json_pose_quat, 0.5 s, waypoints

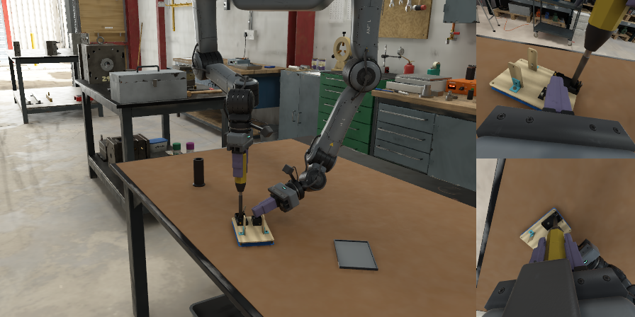R 239 -43 172, -1 0 -100, -100 -1 1, 32. L 239 11 50, 68 -65 -34, -69 -72 0, 0. Base. Camera 1417 395 594, -89 -34 -29, -36 93 1
{"right": {"position": [0.239, -0.043, 0.172], "rotation": [0.002, 0.712, -0.702, -0.004], "gripper": 0.032}, "left": {"position": [0.239, 0.011, 0.050], "rotation": [0.213, 0.760, -0.305, 0.533], "gripper": 0.000}, "base": [0.000, 0.000, 0.000]}

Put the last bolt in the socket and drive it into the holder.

{"right": {"position": [0.239, -0.043, 0.165], "rotation": [-0.001, 0.712, -0.702, -0.001], "gripper": 0.000}, "left": {"position": [0.238, 0.012, 0.048], "rotation": [0.212, 0.762, -0.305, 0.530]}}
